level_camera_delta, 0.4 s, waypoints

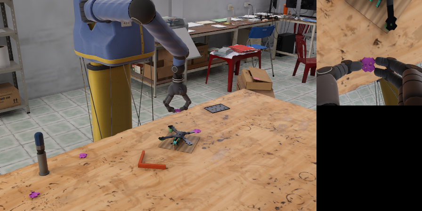R 110 799 1863, 0 100 1, -98 0 -18, 29, tips 0 -28 159, 15 23 160, -15 23 160. Base. Camera 893, 0 38 93, 100 0 0

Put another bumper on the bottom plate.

R449510423500474501485t500504498i500497499m500497499 B500500500
